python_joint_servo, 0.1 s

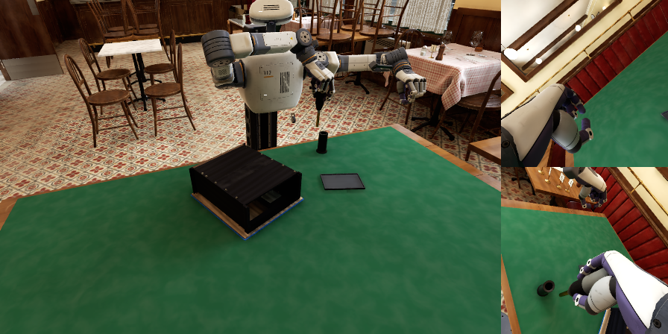R joints 121 15 -87 118 89 -71 72, 368 96 1026, -3 -1 -100, 79 62 -3, 26, tips 16 23 124, 24 62 125, 7 65 125, -10 43 56, -22 42 51. L joints 57 84 -41 120 69 -43 28, 559 340 1022, 49 -13 -86, -83 23 -50, 2, tips 18 -35 107, 18 -60 108, 6 -43 74, -10 -41 66, -21 -39 59. Torso joints 562. Base. Camera 1364 -477 1441, -81 22 -55, 29 96 -4
right.servo_j([2.114, 0.264, -1.512, 2.058, 1.547, -1.247, 1.251])
right.gripper.move(0.026)
right.move_thumb(0.016, 0.023, 0.124)
right.move_index(0.024, 0.062, 0.125)
right.move_middle(0.007, 0.065, 0.125)
right.move_ring(-0.010, 0.043, 0.056)
right.move_little(-0.022, 0.042, 0.051)
left.servo_j([1.000, 1.473, -0.718, 2.088, 1.198, -0.748, 0.493])
left.gripper.move(0.002)
left.move_thumb(0.018, -0.035, 0.107)
left.move_index(0.018, -0.060, 0.108)
left.move_middle(0.006, -0.043, 0.074)
left.move_ring(-0.010, -0.041, 0.066)
left.move_little(-0.021, -0.039, 0.059)
torso.move(0.562)
base.move(0.000, 0.000, 0.000)

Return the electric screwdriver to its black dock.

right.servo_j([2.057, 0.248, -1.492, 2.032, 1.544, -1.183, 1.091])
right.gripper.move(0.011)
right.move_thumb(0.017, 0.047, 0.117)
right.move_index(0.022, 0.052, 0.122)
right.move_middle(0.006, 0.052, 0.119)
right.move_ring(-0.010, 0.042, 0.056)
right.move_little(-0.021, 0.041, 0.051)
left.servo_j([0.999, 1.474, -0.718, 2.088, 1.198, -0.746, 0.494])
left.move_thumb(0.018, -0.034, 0.107)
left.move_middle(0.006, -0.044, 0.074)
left.move_ring(-0.010, -0.041, 0.065)
